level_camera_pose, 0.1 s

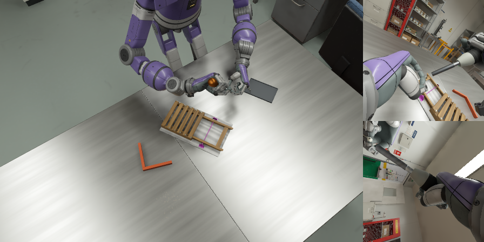R 151 814 522, 66 -7 -75, 61 -53 59, 0, tips 35 66 101, 19 37 70, 5 35 69, -9 32 64. L 183 956 621, -71 40 -58, -63 1 78, 0, tips 18 -41 105, 19 -53 107, 7 -45 63, -10 -43 56. Base. Camera 1100, -3 89 45, 100 3 0
R538704381566493425561447559000t500500500i500500500m500500500r500500500 L546739405429540442437501578000t500500500i500500500m500500500r500500500 B500500500

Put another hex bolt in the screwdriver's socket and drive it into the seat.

R538705381566494425561447559000t498504498i501509485m500510487r499512491 Lt501496498i501504497m500500501
